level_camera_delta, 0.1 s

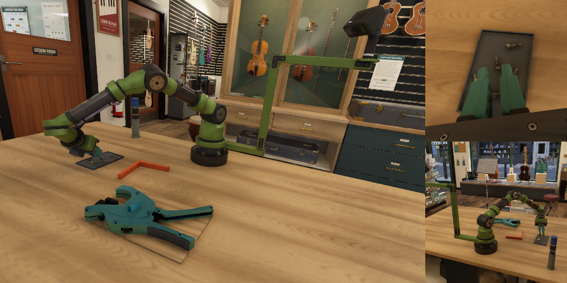R -416 340 770, 7 64 76, 100 0 -9, 16. Camera 388, 3 31 95, 100 -9 0

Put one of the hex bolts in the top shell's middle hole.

R503515519500499500500
